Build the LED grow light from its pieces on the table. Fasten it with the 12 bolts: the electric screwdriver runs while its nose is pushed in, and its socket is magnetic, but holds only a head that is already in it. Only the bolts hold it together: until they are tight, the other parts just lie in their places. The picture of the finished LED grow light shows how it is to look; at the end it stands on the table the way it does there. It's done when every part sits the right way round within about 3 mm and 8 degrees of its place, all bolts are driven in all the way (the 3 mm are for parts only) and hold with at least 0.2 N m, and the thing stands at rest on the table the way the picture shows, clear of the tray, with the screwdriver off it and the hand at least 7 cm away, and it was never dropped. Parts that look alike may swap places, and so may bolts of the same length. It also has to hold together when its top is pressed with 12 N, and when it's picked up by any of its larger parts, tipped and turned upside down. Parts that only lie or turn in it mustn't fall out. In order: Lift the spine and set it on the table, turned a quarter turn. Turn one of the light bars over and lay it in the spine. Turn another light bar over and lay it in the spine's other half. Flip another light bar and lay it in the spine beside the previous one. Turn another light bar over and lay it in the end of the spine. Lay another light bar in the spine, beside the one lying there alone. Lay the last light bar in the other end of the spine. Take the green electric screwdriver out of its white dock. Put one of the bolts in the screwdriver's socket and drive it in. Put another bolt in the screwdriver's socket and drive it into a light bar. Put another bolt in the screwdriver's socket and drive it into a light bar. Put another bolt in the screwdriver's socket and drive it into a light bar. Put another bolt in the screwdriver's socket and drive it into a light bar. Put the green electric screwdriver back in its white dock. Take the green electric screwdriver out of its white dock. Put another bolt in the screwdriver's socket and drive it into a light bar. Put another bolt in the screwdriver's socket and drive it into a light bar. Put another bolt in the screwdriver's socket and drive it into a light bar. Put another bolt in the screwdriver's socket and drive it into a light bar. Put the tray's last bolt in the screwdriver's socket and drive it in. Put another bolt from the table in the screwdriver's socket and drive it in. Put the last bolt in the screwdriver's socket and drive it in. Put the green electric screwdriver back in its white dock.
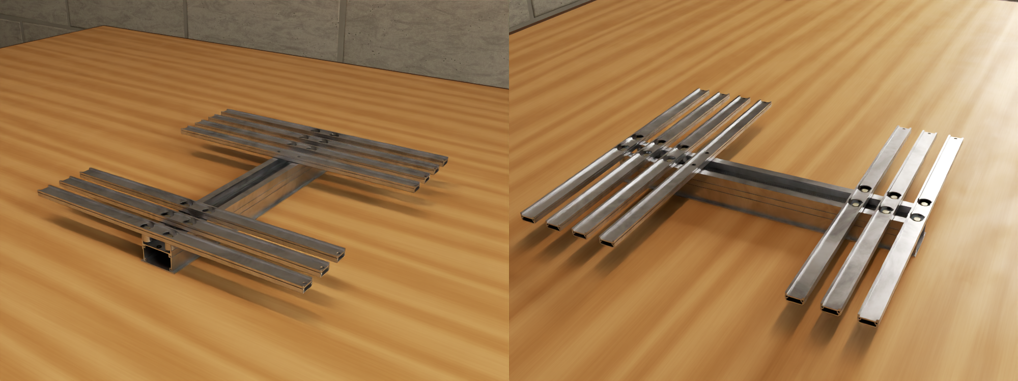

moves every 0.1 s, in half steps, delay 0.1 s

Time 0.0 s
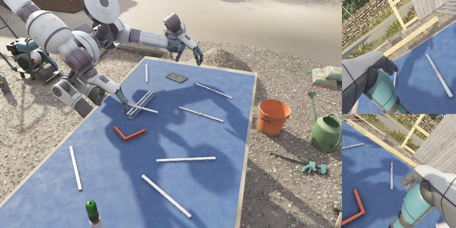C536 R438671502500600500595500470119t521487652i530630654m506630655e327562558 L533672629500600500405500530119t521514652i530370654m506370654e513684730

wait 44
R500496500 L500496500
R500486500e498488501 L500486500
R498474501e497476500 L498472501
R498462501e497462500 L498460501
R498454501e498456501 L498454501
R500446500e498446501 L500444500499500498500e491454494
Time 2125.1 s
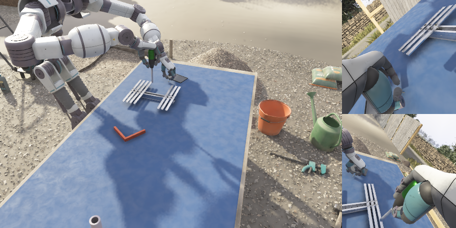C536 R478657589518598509582480554020t521537653i534576654m509579654e348609513 L502733682504600497420505560000t524457633i527427635m508446593e435649802

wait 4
Ri498487495
hold
hold
hold
Rt502529490i497486495
Rm499486494
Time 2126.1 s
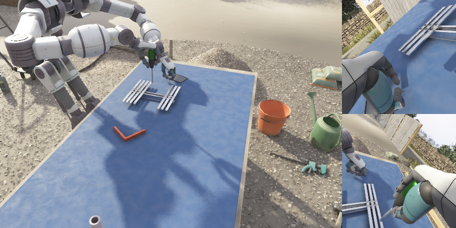C536 R478657589518598509582480554020t521537653i534576654m509579654e348609513 L502733682504600497420505560000t524457633i527427635m508446593e435649802

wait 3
Rm500486494
hold
Rt502530489
hold
hold
L500500500500504500500
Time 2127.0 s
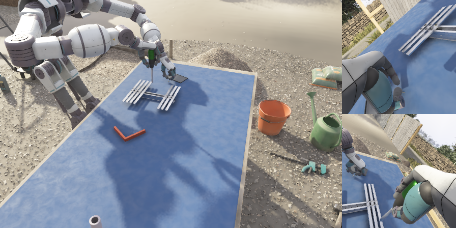C536 R478657589518598509582480554020t521537653i534576654m509579654e348609513 L502733682504600497420505560000t524457633i527427635m508446593e435649802

L503500500500508500500
L506500503500518500500
L509502505501528501500
L512502508501540501500
L516500507500550503500e529444492
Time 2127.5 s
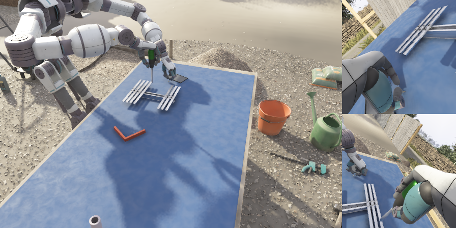C536 R478657589518598509582480554020t521537653i534576654m509579654e348609513 L504734683503600497437504577000t524457633i527427635m508446593e437644802

L517500508500550503500e535438486
L519496509501544501500
L513498507501534501500
L507498504499524501500
L501500501499514501500
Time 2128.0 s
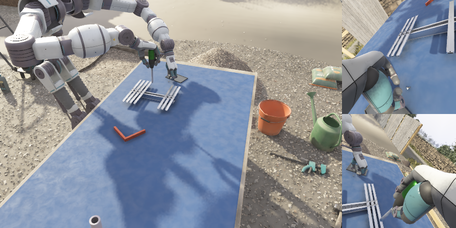C536 R478658589518598509582480554020t521537653i534576654m509579654e349609513 L507734684502600497463503593000t524457633i527427635m508446593e443635799

hold
hold
hold
L500500500
hold
hold
hold
L500500500
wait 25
Rm500485494
hold
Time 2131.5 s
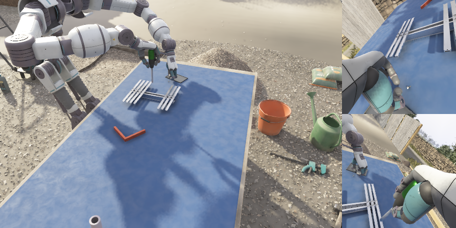C536 R478657589518598509582480554020t521537653i534576654m509579654e349609513 L507734684501600497465504594000t524457633i527427635m508446593e443636798

hold
hold
hold
Rt501530490
Rm499486494
hold
Rt502529490i498487496
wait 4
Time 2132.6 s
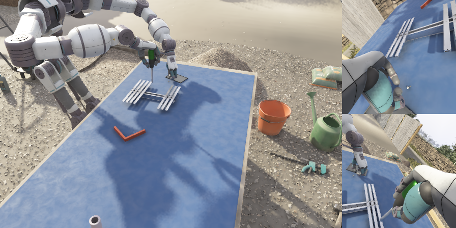C536 R478657589518598509582480554020t521537653i534576654m509579654e349609513 L507734684501600497465504594000t524457633i527427635m508446593e443636798

Rt502528490
hold
Rt502528491
hold
hold
hold
Ri497488496
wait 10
L496502499
L493504499500502500500
L491506497
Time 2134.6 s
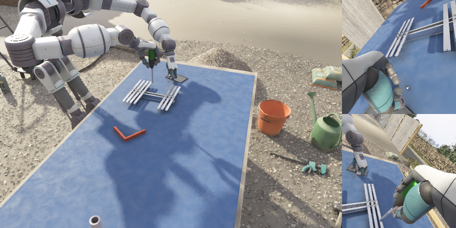C536 R478657589518598509582480554020t521537653i534576654m508579654e349609513 L507734684501600497465503594000t524457633i527427635m508446593e443636799

L491506497500502500500
L490506496500502500500e503496497
L490506496500502500500
L490506496500502500500
L489508498500502500500
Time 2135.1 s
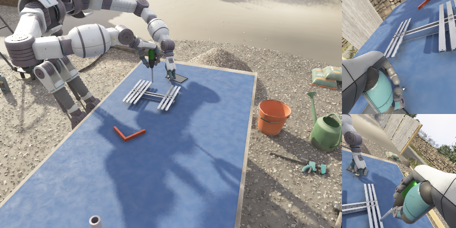C536 R478657589518598509582480554020t521537653i534576654m508579654e348609513 L504736683501600497467503594000t524457633i527427635m508446593e443636798

L490506496500502500500
L491506497500502500500
L491508497
L496510499500502500500
L499510499
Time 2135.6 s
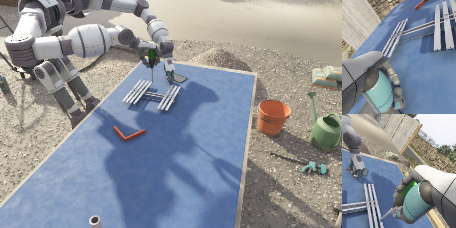C536 R478657589518598509582480554020t521537653i534576654m508579654e349609513 L502738682501600497469503595000t524457633i527427635m508446593e443637798

L500508500
hold
L500504500
hold
L500504500
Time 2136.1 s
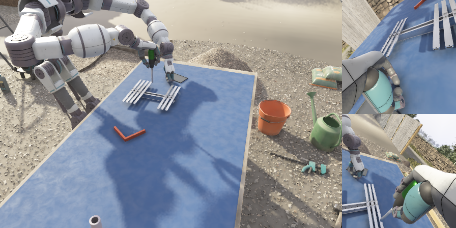C536 R478657589518598509582480554020t521537653i534576654m508579654e348609513 L502739682501600497469503595000t524457633i527427635m508446593e443638797

L500502500
L500504500
hold
L500502500
L500504500
hold
L500500500i500499501
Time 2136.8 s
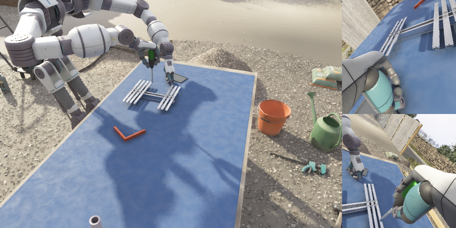C536 R478658589518598509582480554020t521537653i534576654m508579654e348609513 L502740682501600497469503595000t524457633i527427635m508446593e443638797

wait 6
Li499499501
hold
hold
hold
L500504500i499500501
Lt500496500i500504500
Rt503528491 Lt500495500i500505500
L500504503
Lt500496500i500504500
